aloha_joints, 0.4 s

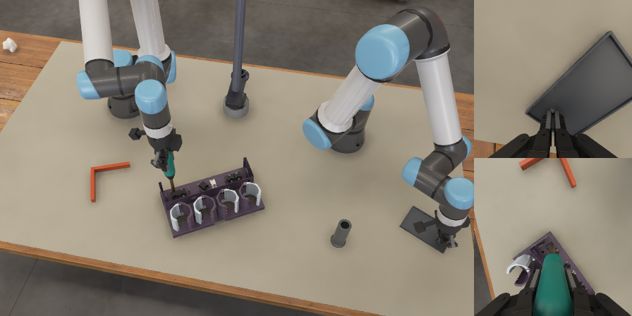R joints 22 -2 114 112 89 -63, 425 -125 966, -1 2 -100, -100 9 1, 36. L joints -52 16 129 152 100 53, 423 734 790, -5 21 -98, -96 -26 0, 3. Camera 1122 219 2011, -58 -11 -81, -19 98 0
[-0.906, 0.275, 2.253, 2.655, 1.739, 0.920, 0.03, 0.379, -0.043, 1.988, 1.953, 1.552, -1.106, 0.42]

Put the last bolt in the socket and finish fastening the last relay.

[-0.906, 0.240, 2.243, 2.611, 1.739, 0.920, 0.00, 0.381, -0.039, 1.992, 1.961, 1.556, -1.103, 0.31]
